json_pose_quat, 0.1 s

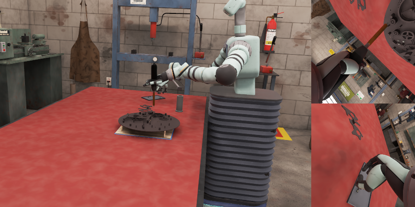R 512 -178 48, 6 -20 -98, 78 62 -8, 6, tips 15 26 91, 15 53 92, 6 36 62. L 508 367 214, 68 69 -24, -66 72 20, 0, tips 14 -58 96, 17 -62 105, 4 -32 101. Base. Camera 215 1853 501, 16 -96 -25, -98 -17 5
{"right": {"position": [0.512, -0.178, 0.048], "rotation": [0.068, 0.426, 0.899, -0.076], "gripper": 0.006, "thumb": [0.015, 0.026, 0.091], "index": [0.015, 0.053, 0.092], "middle": [0.006, 0.036, 0.062]}, "left": {"position": [0.508, 0.367, 0.214], "rotation": [0.542, -0.227, 0.754, 0.294], "gripper": 0.000, "thumb": [0.014, -0.058, 0.096], "index": [0.017, -0.062, 0.105], "middle": [0.004, -0.032, 0.101]}, "base": [0.000, 0.000, 0.000]}

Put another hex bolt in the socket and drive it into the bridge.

{"right": {"position": [0.517, -0.195, 0.048], "rotation": [0.044, 0.522, 0.849, -0.067], "thumb": [0.015, 0.027, 0.091]}, "left": {"position": [0.500, 0.402, 0.216], "rotation": [0.550, -0.238, 0.730, 0.329], "thumb": [0.018, -0.079, 0.079], "index": [0.017, -0.054, 0.104], "middle": [0.005, -0.027, 0.098]}}
